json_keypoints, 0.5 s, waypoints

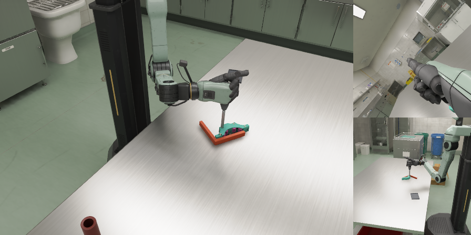R 512 -198 977, 42 91 -2, 91 -42 4, 0, tips 80 114 95, 29 41 75, 7 38 73, -15 39 79. Base. Camera 694 -1130 1542, -33 71 -63, 91 41 -1
{"arm": {"points": [461.8, -306.7, 980.3, 503.3, -193.8, 977.1, 521.4, -202.2, 977.8], "thumb": [79.9, 114.2, 95.3], "index": [29.5, 40.8, 74.5], "middle": [6.6, 37.8, 73.0], "ring": [-15.0, 38.5, 78.7]}, "base": [0.0, 0.0, 0.000]}

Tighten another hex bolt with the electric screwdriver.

{"arm": {"points": [462.9, -308.3, 968.1, 504.3, -195.2, 966.5, 522.4, -203.6, 967.1], "thumb": [79.3, 114.2, 95.8], "index": [29.0, 44.4, 72.3], "middle": [6.3, 40.9, 68.6], "ring": [-15.0, 41.3, 74.0]}}
